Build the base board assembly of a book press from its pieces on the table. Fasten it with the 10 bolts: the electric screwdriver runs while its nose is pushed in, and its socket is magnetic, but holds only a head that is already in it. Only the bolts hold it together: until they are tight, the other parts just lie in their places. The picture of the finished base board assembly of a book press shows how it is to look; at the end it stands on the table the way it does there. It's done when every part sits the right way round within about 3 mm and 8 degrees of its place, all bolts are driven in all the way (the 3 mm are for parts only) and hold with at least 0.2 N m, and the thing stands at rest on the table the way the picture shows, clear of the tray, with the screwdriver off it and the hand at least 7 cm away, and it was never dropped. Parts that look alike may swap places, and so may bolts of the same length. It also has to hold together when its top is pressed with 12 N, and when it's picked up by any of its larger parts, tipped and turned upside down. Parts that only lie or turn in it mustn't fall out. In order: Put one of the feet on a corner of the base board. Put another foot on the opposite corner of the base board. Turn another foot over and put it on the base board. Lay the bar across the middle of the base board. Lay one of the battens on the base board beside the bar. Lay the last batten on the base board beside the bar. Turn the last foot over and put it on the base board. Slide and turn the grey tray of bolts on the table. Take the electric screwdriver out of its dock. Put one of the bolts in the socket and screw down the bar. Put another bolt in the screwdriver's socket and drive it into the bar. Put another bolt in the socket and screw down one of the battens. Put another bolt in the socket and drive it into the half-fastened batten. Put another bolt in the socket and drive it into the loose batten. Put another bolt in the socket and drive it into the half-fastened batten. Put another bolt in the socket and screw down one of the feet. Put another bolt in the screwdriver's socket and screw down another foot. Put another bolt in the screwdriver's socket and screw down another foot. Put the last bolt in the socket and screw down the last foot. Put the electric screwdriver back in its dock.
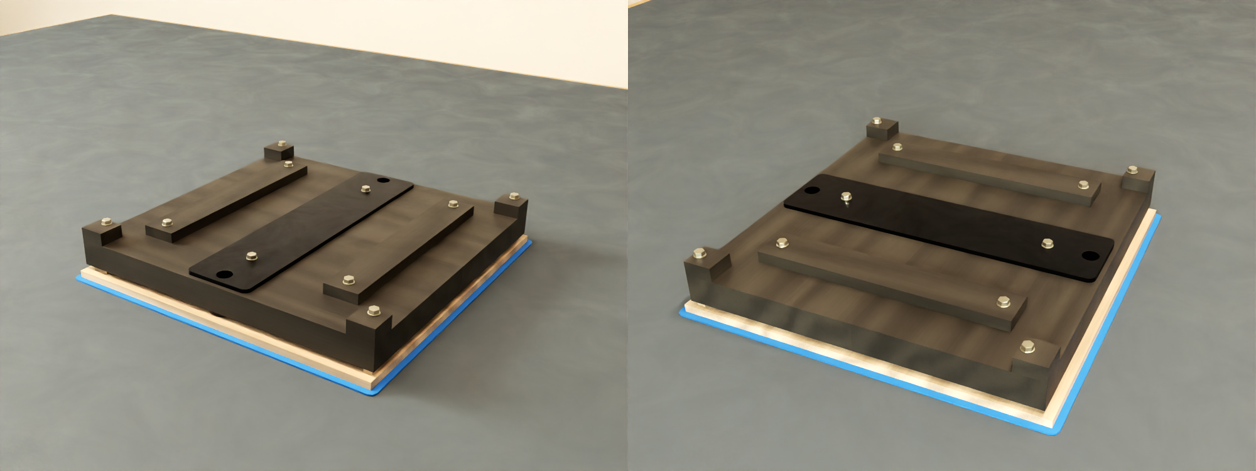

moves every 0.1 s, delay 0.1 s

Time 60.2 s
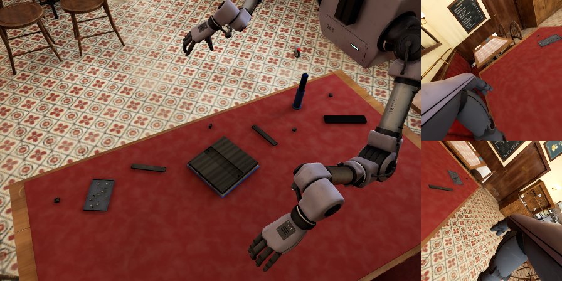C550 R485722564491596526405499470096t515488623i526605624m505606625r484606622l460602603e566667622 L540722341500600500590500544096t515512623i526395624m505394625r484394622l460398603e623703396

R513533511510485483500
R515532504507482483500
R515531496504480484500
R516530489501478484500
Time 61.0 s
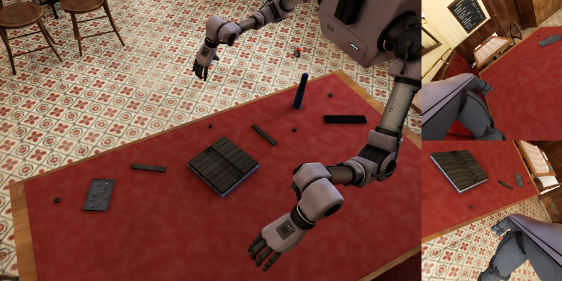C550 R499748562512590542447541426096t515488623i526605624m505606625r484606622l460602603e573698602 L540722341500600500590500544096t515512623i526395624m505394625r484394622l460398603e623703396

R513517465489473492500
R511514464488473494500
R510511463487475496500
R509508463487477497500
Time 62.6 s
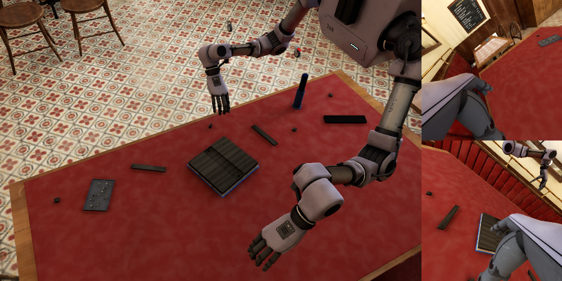C550 R510759519500600500540500408096t515488623i526605624m505606625r484606622l460602603e571715570 L540722341500600501590500544096t515512623i526395624m505394625r484394622l460398603e623703396

hold
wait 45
Rm500497500
Rm500480498r501487501l501497502
Rm500453483r503461494l505476506
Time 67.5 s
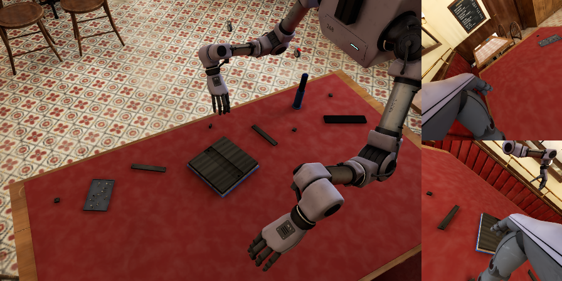C550 R510759519500600500540500408096t515488623i526605624m505604625r484606622l460602603e571715570 L540722341500600501590500544096t515512623i526395624m505394625r484394622l460398603e623703396

Ri500499500m500446459r505440468l511445493
Rm500463455r503452451l512442464
Rm500487470r501478455l506466452
Rl501493468
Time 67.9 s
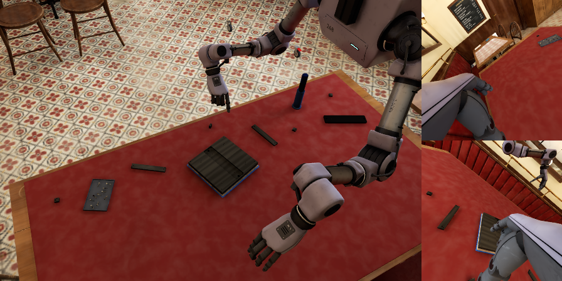C550 R510759519500600500540500408072t515488623i526604625m505546587r489544590l472545594e571715570 L540722341500600501590500544096t515512623i526395624m505394625r484394622l460398603e623703396

Rm500500496r500500492l500500490
Rr500500498l500501496
Rr500500499
hold
hold
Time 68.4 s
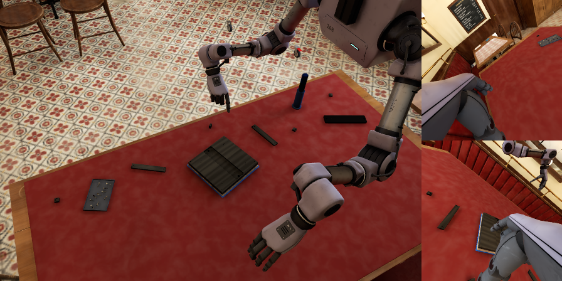C550 R510759519500600500540500408071t515488623i526604624m505544574r489540566l473538559e571715570 L540722341500600501590500544096t515512623i526395624m505394625r484394622l460398603e623703396

Rt500502500i499494501 L500500501
R500502500t500505501i499491501 L502501506
R500505500t500508501i499489501 L506502513
R500508500t500509501i499490499 L510504522
R500511500t500510501i499490494 L513505530
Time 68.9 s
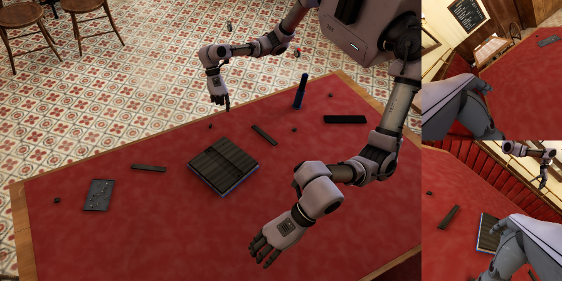C550 R510760519500600500540500408061t515493624i525595626m505544574r489540566l473538559e571715570 L541723343500600500590500544096t515512623i526395624m505394625r484394622l460398603e625704397

R500513501t500510496i499490489 L515506537
R500515500t500511491i499491487 L517507540
R500518500t500510487i499491491 L517507542
R500519500t500510488i499491495 L517506542
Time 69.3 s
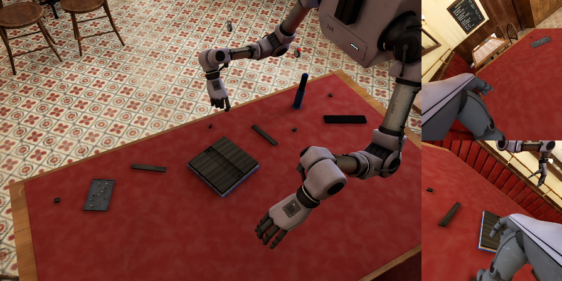C550 R510766519500600500540500408039t515508621i524580614m505544574r489540566l473538559e572716568 L548725358500600500590500544096t515512623i526395624m505394625r484394622l460398603e633711406

R500518500t500510492i499490498 L516506542
R500516500t500510497i499494500 L516507542
R500513500t500505499i500499500 L515506537
R500510501t501506499i500496498m500500499r500500499l500500499 L513506532
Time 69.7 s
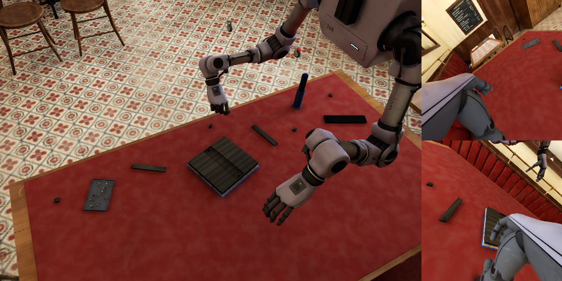C550 R510774519500600500540500408021t515520609i523568610m505544574r489540566l473538559e572717565 L555728377499600500590501544096t515512623i526395624m505394625r484394622l460398603e639718422

R500507500t501512496i499489494m500500497r500500497l500500498 L509504522
R500504500t502519493i499483491m500500497r500500497l500500497 L506502514
R500502499t501516494i499486494m500500497r500500497 L503501506
Rt499492503i501510506m500500503r500500502l500500502
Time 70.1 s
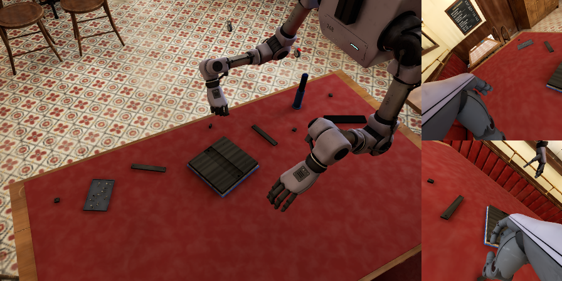C550 R510777520500600500540500408006t516531606i522560605m505544572r489540564l473538558e572717564 L559729387500600500590500544096t515512623i526395624m505394625r484394622l460398603e641721434

Rt498486506i501514507
Ri501512505 L500500500
Rl500500501
hold
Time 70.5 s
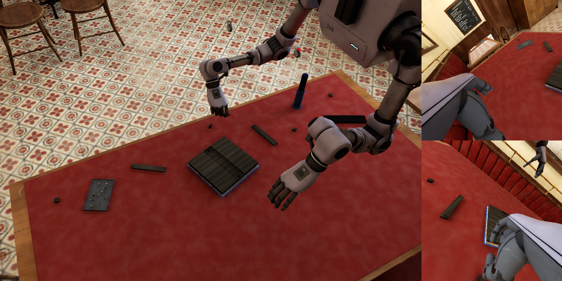C550 R510777520499600500540500408011t516529608i523565609m505544574r489540565l473538559e573717564 L560729387500600500590500544096t515512623i526395624m505394625r484394622l460398603e641721435

B501496506
B503488518
B507476534
B510466549
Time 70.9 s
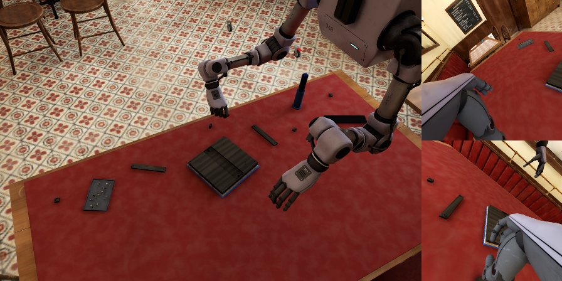C550 R508777518500600500542500409014t515526609i523567609m505544574r489540566l473538559e570717564 L561729387500600500589500546096t515512623i526395624m505394625r484394622l460398603e641721437

B512459559
B514455566
B516453570
B515456566
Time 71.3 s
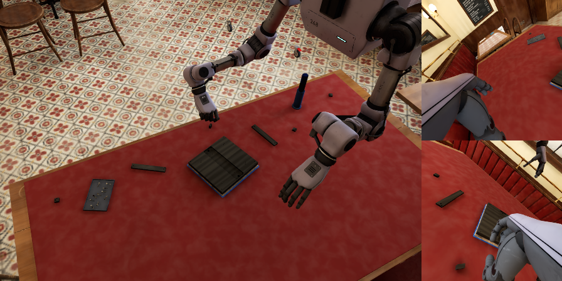C550 R495777510500600500557500418014t515526609i523567609m505544574r489540566l473538559e547717566 L569729391500600501580500560096t515512623i526395624m505394625r484394622l460398603e639721453

B513460560
B510466551
B507474538
B504485522
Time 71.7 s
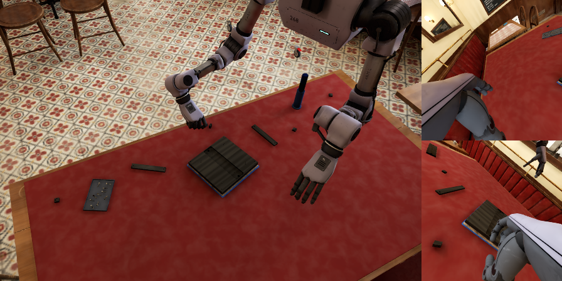C550 R481777499500600500571500430014t515526609i523567609m505544574r489540566l473538559e523717563 L577729395499600500567500574096t515512623i526395624m505394625r484394622l460398603e635721469

B502493510
B499492513
B497482526
B495470543
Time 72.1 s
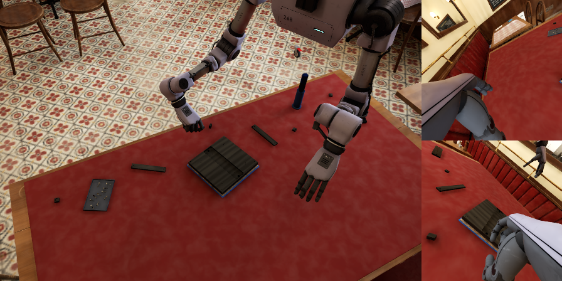C550 R478777495500600500575500433014t515526609i523567609m505544574r489540566l473538559e517717562 L579729396500600500563500577096t515512623i526395624m505394625r484394622l460398603e633721474

B495460556
B495453565
B495450570
B495450570
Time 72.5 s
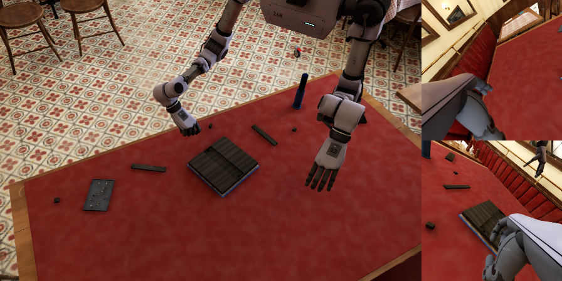C550 R474777489500600500584500446014t515526609i523567609m505544574r489540566l473538559e501717561 L589729407499600500551500586096t515512623i526395624m505394625r484394622l460398603e630721492

B495453565
B495460556
B496469545
B497480530
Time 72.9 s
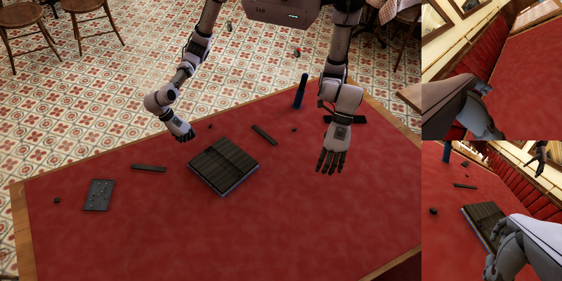C550 R468777482499600500592500461014t515526609i523567609m505544574r489540566l473538559e481717556 L596729421499600500535500594096t515512623i526395624m505394625r484394622l460398603e621721514

B499491514
B497495509
B492488520
B486478537
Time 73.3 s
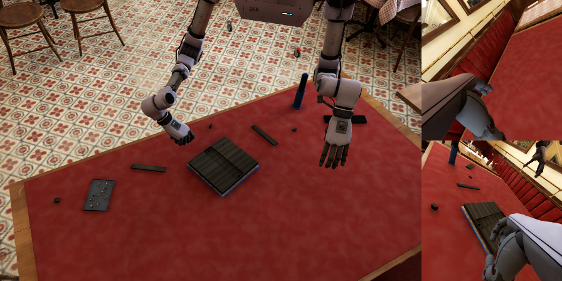C550 R468777477500600500595500469014t515526609i523567609m505544574r489540566l473538559e476717554 L600729428500600500527500596096t515512623i526395624m505394625r484394622l460398603e618721520

B481468551
B477461562
B475457569
B475457570
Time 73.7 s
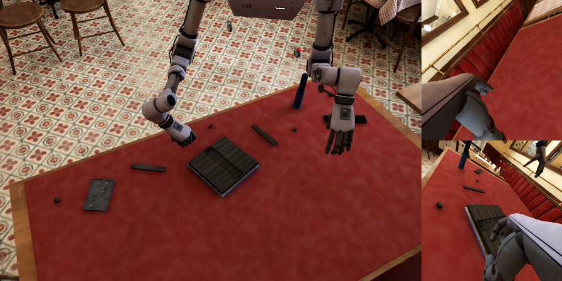C550 R469777476500600500598500480014t515526609i523567609m505544574r489540566l473538559e466717552 L606729442499600500515500599096t515512623i526395624m505394625r484394622l460398603e612721539

B476459567
B479464559
B483471548
B487478536
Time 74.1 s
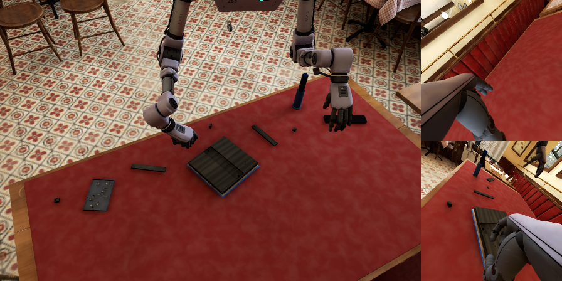C550 R471777474499600500600501503014t515526609i523567609m505544574r489540566l473538559e454717548 L612730471499600500493500600096t515512623i526395624m505394625r484394622l460398603e599721564

B494489518
B496496509
B492495515
B482489530
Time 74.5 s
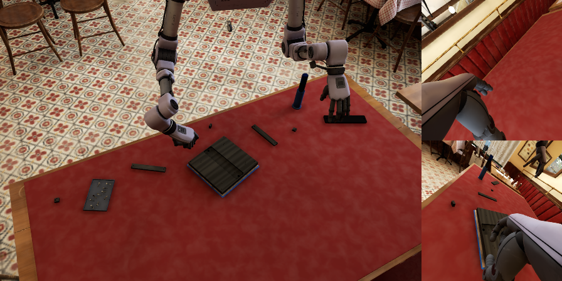C550 R472777472500600500599500510014t515526609i523567609m505544574r489540566l473538559e449717546 L613729480499600500485500599096t515512623i526395624m505394625r484394622l460398603e592721572

B472481546
B465476558
B462473565
B460471568
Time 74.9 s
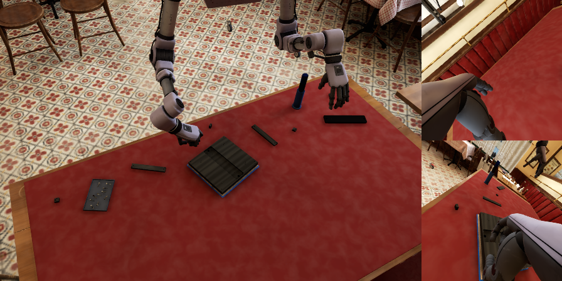C550 R477777476500600500597500523014t515526609i523567609m505544574r489540566l473538559e445717545 L616729502499600500473500596096t515512623i526395624m505394625r484394622l460398603e584721590

B461471567
B464474562
B470478554
B477484541
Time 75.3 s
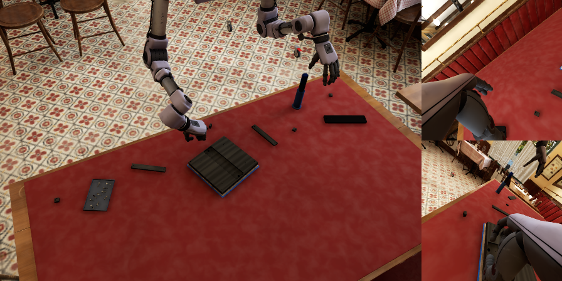C550 R483777483500600500591500542014t515526609i523567609m505544574r489540566l473538559e438717544 L614730536499600500454500589096t515512623i526395624m505394625r484394622l460398603e565721616

B486490524
B493496511
B493499511
B484498523
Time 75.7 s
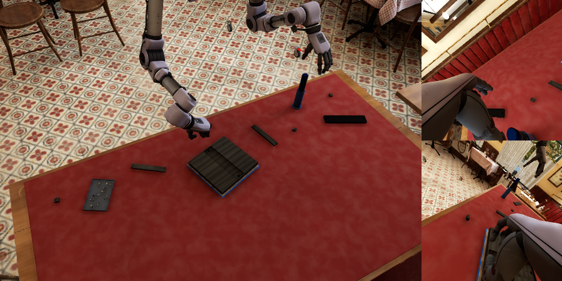C550 R486777486500600500587500550014t515526609i523567609m505544574r489540566l473538559e435717543 L612730550499600500447500585096t515512623i526395624m505394625r484394622l460398603e556721625

B472495539
B462493554
B456491563
B452490569
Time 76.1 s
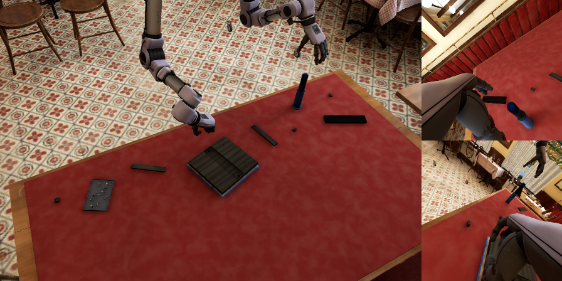C550 R491777491500600500582500557014t515526609i523567609m505544574r489540566l473538559e435717545 L610729566499600500440500580096t515512623i526395624m505394625r484394622l460398603e546721640

B452490569
B455490565
B459491559
B467494547
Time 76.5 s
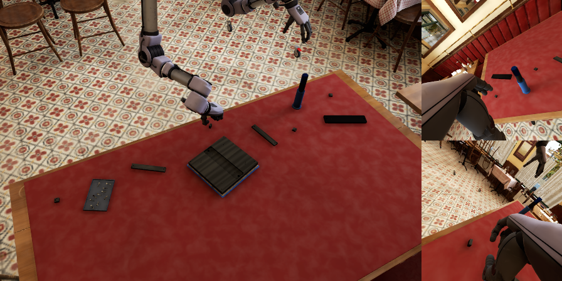C550 R499777510500600500567500574014t515526609i523567609m505544574r489540566l473538559e433717549 L599729610500600499423500564096t515512623i526395624m505394625r484394622l460398603e522721665

B477496533
B488498517
hold
hold
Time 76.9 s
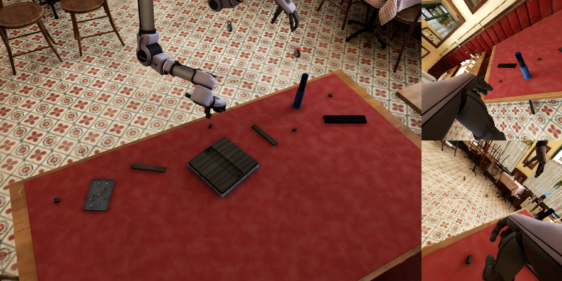C550 R501777520500600500559500581014t515526609i523567609m505544574r489540566l473538559e432717551 L590730629500600499417500556096t515512623i526395624m505394625r484394622l460398603e508721675

hold
hold
hold
hold
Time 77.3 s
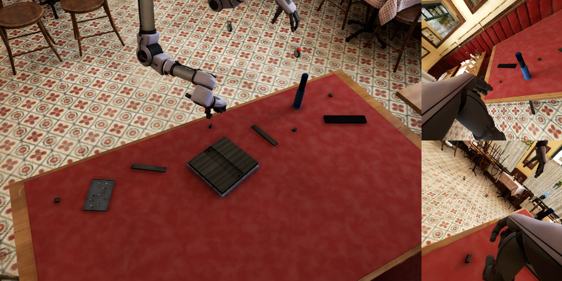C550 R502777519500600500559500580014t515526609i523567609m505544574r489540566l473538559e432717551 L590729629500600500417500556096t515512623i526395624m505394625r484394622l460398603e508721675

hold
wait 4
R500502500 L500502500
R500507500e500507500 L500507500e500507500
R500512500e500513500 L500512500e501513500
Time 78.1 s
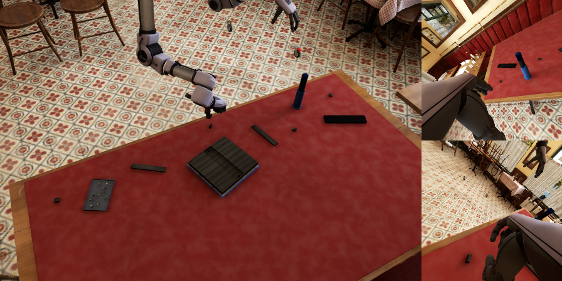C550 R501778519500600500559500580014t515526609i523567609m505544574r489540566l473538559e432717551 L590730629500600500417500556096t515512623i526395624m505394625r484394622l460398603e508721675

R500511500e499513500 L500511500e501513500
R500505500 L500505500
hold
hold
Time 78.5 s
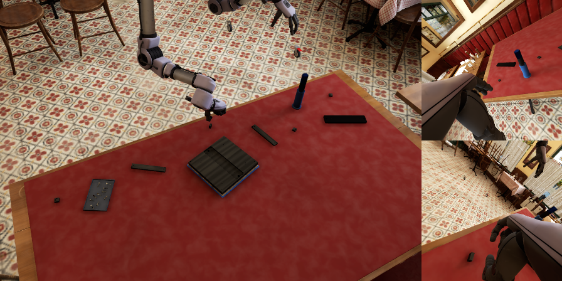C550 R501782519500600500559500581014t515526609i523567609m505544574r489540566l473538559e432722551 L590734629500600500417500556096t515512623i526395624m505394625r484394622l460398603e508725675

R500501500
hold
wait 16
R500501500
R500504500501500503500
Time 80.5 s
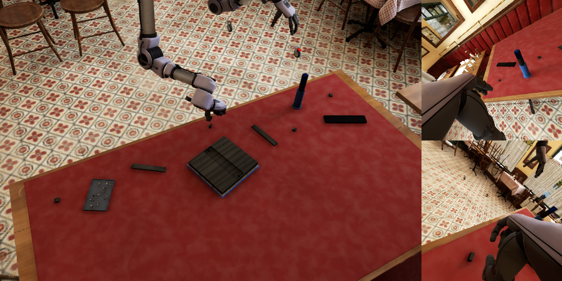C550 R501782519500600500559500581014t515526609i523567609m505544574r489540566l473538559e432722551 L590734629500600500417500556096t515512623i526395624m505394625r484394622l460398603e508725675

R499508501502500506500
R499513501504500509500
R498518501506500512500
R498520501506499514500
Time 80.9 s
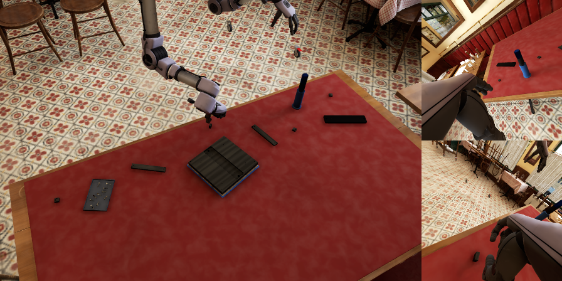C550 R500787520490599504559503581014t515526609i523567609m505544574r489540566l473538559e437722551 L590734629500600500417500556096t515512623i526395624m505394625r484394622l460398603e508725675

R498520501506499514500
R498519501505500513500
R499516501504500510500
R499513501502499507500
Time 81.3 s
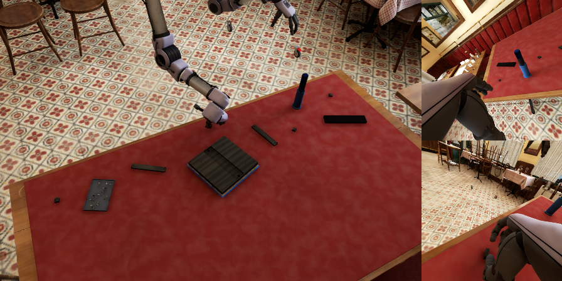C550 R499794520472595512558506581014t515526609i523567609m505544574r489540566l473538559e452719548 L590734629500600500417500556096t515512623i526395624m505394625r484394622l460398603e508725675

R500511501
R500510500500500501500
R499507500
R500505499
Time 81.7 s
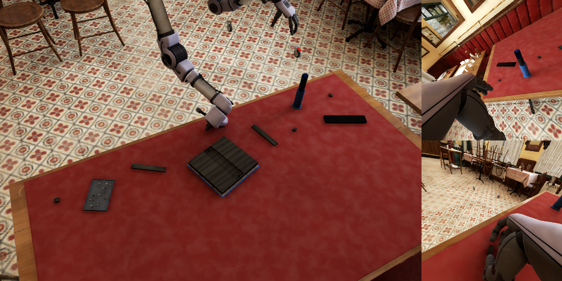C550 R498800521466593515557508582014t515526609i523567609m505544574r489540566l473538559e459716546 L590734629500600500417500556096t515512623i526395624m505394625r484394622l460398603e508725675

R500504500t500503500i500498500
Rt500506500i499495500
R500501500
Rt500503500i499495500
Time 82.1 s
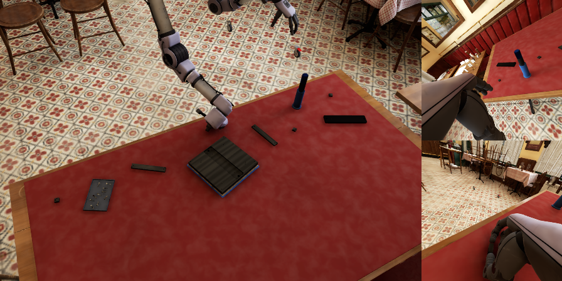C550 R498801521466593514557508582009t515530609i522564609m505544574r489540566l473538559e460716545 L590734629500600500417500556096t515512623i526395624m505394625r484394622l460398603e508725675

Ri499495500
Rt500497500i500499500
Rt501501498i500497498m500500499r500500499l500500499
Rt502507496i500493496m500500497r500500497l500500497
